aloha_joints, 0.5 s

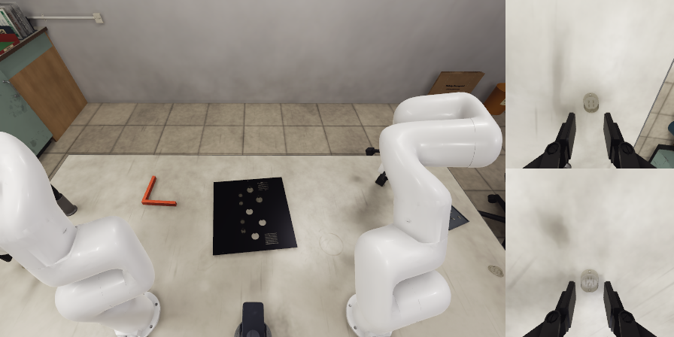R joints 15 33 -40 115 30 44 -87, 543 -527 43, -1 0 -100, 70 -71 -1, 39. L joints -24 13 -45 135 16 37 -72, 214 739 68, 0 0 -100, -16 99 0, 39. Camera -82 0 806, 66 0 -75, 0 -100 0
[-0.412, 0.235, -0.792, 2.350, 0.282, 0.647, -1.255, 0.43, 0.261, 0.568, -0.691, 1.999, 0.519, 0.763, -1.515, 0.43]

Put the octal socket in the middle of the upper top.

[-0.412, 0.235, -0.792, 2.350, 0.282, 0.647, -1.255, 0.43, 0.243, 0.591, -0.667, 2.003, 0.540, 0.733, -1.529, 0.43]
